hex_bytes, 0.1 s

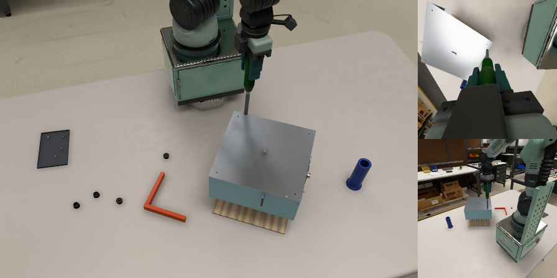R 111 713 795, 0 100 0, -39 0 92, 34. Camera 1085, 0 78 62, 100 0 0

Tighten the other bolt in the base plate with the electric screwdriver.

7FE800813800800800FEF
